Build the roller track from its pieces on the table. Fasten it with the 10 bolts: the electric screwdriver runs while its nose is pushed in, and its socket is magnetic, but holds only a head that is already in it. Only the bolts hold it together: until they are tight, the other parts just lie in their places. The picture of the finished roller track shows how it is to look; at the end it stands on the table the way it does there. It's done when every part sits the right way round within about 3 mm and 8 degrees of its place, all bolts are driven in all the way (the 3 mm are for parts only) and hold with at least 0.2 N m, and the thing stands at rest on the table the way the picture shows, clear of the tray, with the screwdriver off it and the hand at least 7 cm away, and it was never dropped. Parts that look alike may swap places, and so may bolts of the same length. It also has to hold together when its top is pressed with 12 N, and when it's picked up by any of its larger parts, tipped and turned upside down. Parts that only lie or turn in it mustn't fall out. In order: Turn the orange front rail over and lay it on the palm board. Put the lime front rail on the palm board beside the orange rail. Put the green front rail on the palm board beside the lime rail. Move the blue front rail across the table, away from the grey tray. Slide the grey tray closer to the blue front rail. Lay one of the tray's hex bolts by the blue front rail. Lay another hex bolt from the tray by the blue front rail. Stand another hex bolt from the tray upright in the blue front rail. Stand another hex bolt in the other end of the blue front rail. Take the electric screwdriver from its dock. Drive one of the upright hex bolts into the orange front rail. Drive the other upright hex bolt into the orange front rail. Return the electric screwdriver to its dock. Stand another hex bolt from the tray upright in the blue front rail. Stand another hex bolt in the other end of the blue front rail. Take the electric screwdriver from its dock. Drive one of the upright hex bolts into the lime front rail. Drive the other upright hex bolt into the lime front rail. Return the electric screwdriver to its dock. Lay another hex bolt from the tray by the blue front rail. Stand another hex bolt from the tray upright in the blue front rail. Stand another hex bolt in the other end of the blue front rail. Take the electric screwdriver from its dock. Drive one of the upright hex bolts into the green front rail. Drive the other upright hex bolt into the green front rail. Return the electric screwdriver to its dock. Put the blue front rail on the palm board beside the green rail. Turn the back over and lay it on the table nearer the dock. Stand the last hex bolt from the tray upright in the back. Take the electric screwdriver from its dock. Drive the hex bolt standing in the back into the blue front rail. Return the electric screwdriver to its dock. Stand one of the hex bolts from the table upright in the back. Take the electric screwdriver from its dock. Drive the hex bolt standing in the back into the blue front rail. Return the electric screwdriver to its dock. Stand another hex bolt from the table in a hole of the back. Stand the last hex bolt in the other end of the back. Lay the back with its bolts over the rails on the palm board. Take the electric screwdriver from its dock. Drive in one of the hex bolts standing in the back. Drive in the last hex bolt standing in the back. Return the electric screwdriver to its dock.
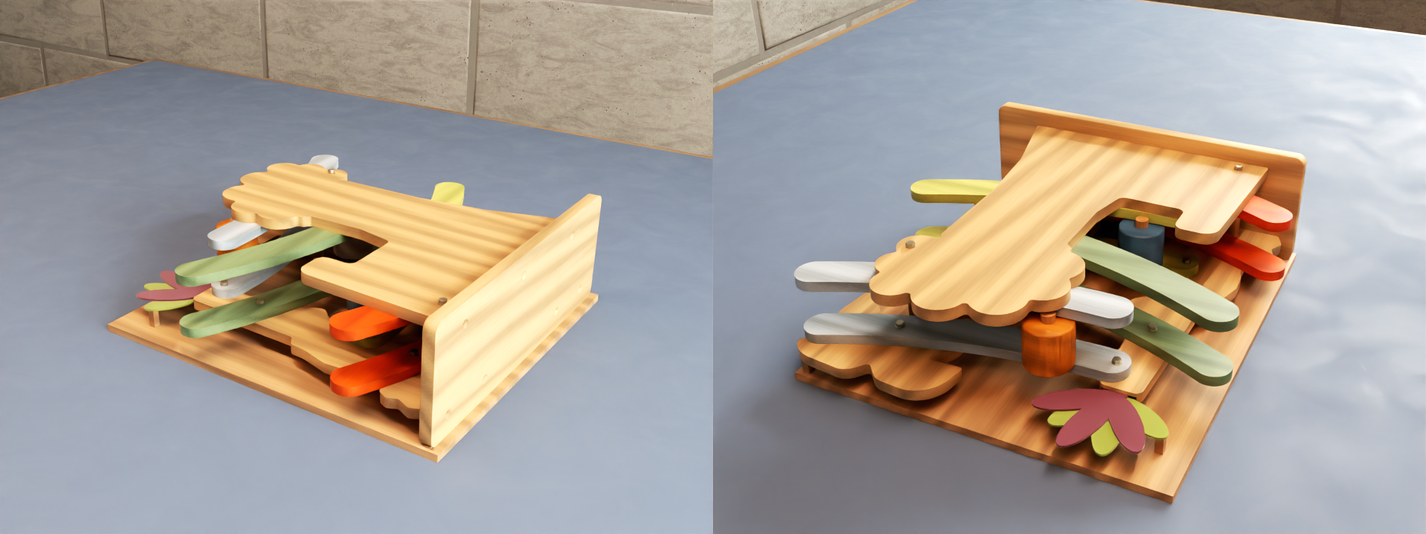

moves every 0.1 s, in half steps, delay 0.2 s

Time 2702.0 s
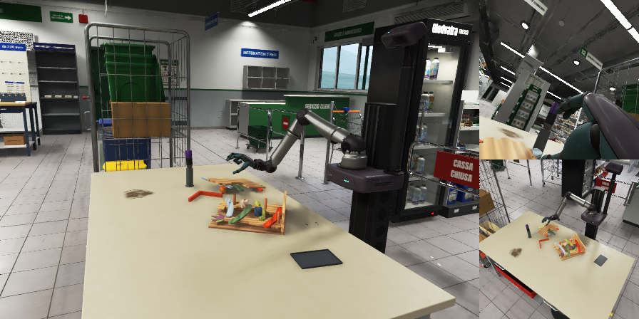C513 R490612709415544469451413511065t515511626i523591627m506590626r490542557l478541551e593540718

R453480505462520485500t500491499i500500499m500501500r500498510l501497508
R452478507462520485500t500490499r500498510
R450474508462522485500
R448474506462522485500t500498500i500499500m501500500r500500502
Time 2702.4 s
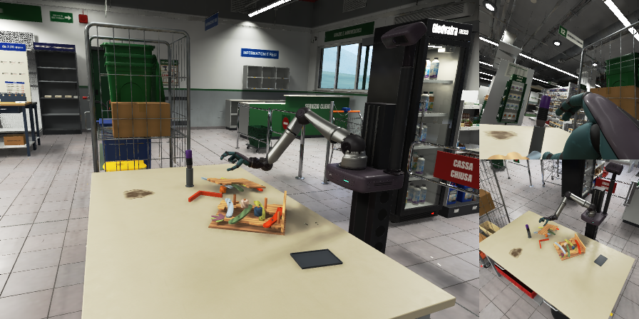C513 R482609710416544469447423536065t515509625i523589625m506589625r490540561l479540555e591538717

R447476504462520485500i500499500m500499500r500500501l500500501e490490486
R446478503462520485500
R445478504462520485500
R445480504462520485500
